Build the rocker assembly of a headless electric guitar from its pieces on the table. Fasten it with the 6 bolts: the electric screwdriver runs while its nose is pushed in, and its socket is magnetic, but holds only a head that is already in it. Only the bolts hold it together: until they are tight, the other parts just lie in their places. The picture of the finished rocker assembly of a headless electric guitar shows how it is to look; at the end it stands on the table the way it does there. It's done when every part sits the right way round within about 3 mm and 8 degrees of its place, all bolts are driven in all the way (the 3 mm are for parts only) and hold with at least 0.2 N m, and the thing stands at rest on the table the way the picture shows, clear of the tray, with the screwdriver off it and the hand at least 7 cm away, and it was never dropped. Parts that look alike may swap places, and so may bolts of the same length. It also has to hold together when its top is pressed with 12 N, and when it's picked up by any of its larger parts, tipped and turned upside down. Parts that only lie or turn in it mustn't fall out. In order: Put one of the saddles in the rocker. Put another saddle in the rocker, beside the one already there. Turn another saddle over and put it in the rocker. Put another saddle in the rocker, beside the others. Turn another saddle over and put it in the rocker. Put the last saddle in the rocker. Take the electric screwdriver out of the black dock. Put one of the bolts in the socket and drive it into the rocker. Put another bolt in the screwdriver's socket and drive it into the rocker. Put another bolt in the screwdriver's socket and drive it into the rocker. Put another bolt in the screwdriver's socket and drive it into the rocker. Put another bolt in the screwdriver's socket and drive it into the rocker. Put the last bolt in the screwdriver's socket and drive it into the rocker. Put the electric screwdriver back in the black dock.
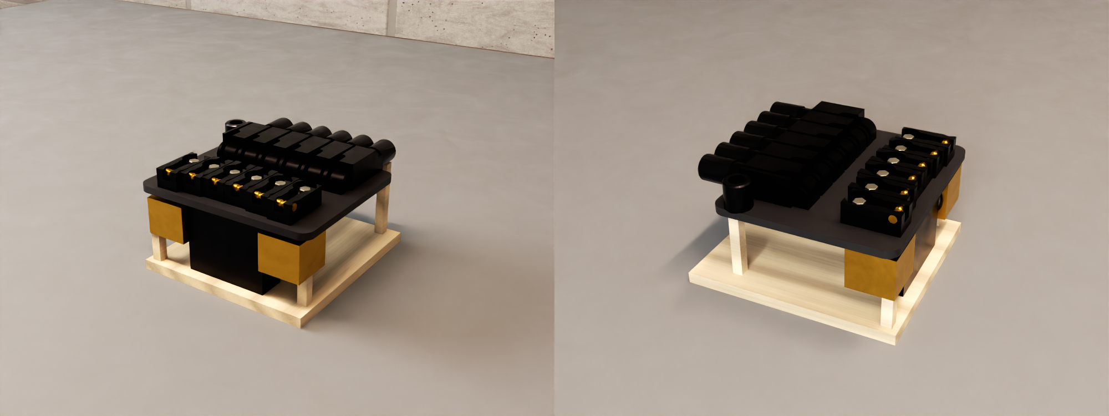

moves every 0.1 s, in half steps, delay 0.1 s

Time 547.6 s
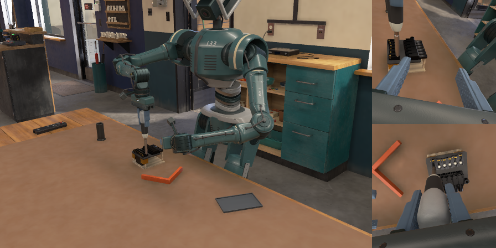C519 R451632625499600500435500576035e422578694 L480642606475533591596501526070e567617573

hold
hold
R500508500
hold
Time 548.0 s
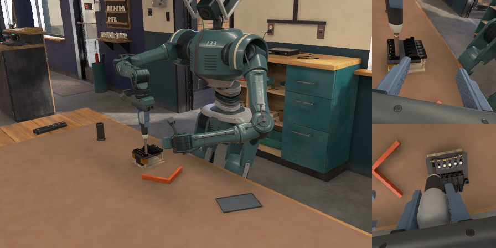C519 R451633625499600500435500576035e422578694 L481642606475533591596501526070e567617573

R500510500
hold
hold
hold
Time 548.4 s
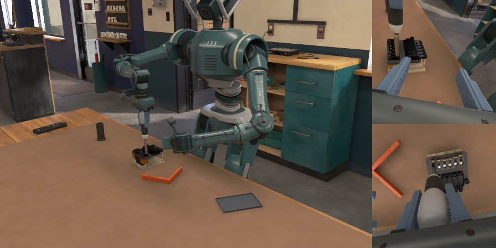C519 R451633625499600500435500576035e422578694 L481642606475533591596501526070e567617573

hold
hold
R500510500
hold
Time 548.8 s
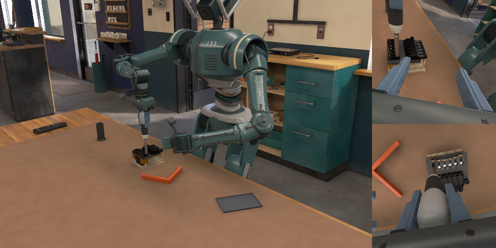C519 R452633625499600500435499576035e422578694 L481642606475533591596501526070e567617573

hold
hold
hold
hold
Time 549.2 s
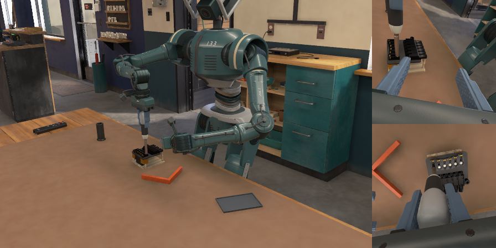C519 R451633625499600500435499576035e422578694 L481642606475533591596501526070e567617573

R500510500
hold
hold
hold
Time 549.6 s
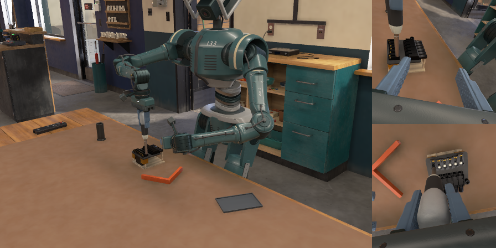C519 R451634625499600500435499576035e422578694 L481642606475533591596501526070e567617573

hold
hold
R500510500
hold
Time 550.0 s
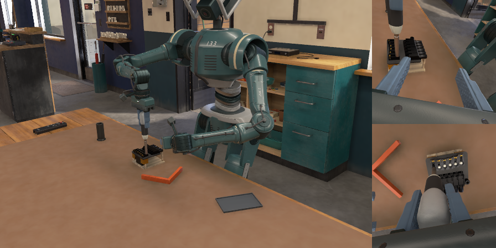C519 R451634625499600500435499576035e422578694 L481642606475533591596501526070e567617573

hold
hold
hold
hold
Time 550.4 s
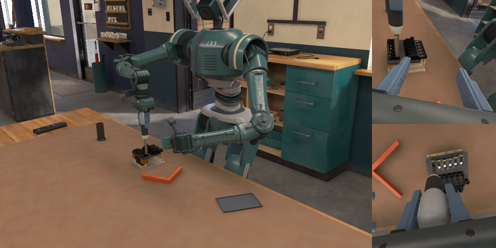C519 R451634625499600500435499576035e422578694 L481642606475533591596501526070e567617573

R500510500
hold
hold
hold
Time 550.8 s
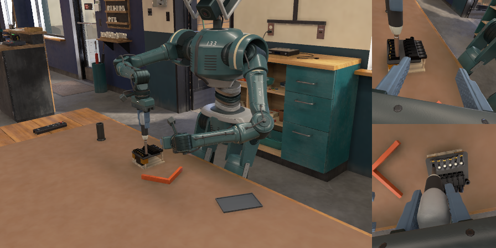C519 R451634625499600500435499576035e422579694 L481642606475533591596501526070e567617573

hold
R500510500
hold
hold
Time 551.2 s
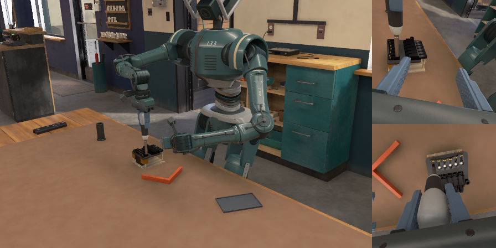C519 R451634625499600500435499576035e422579694 L481642606475533591596501526070e567617573

hold
hold
R500510500
hold
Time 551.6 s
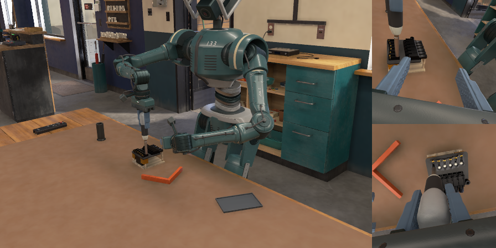C519 R451634625499600500435499576035e422579694 L481642606475533591596501526070e567617573

hold
hold
hold
hold
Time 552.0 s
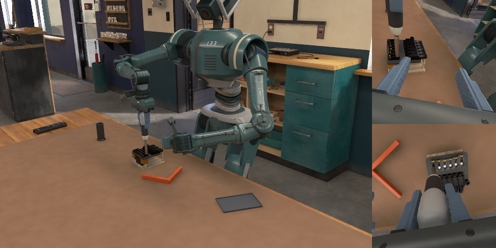C519 R452634625499600500434499576035e422579694 L481642606475533591596501526070e567617573

hold
Re558652507
hold
hold
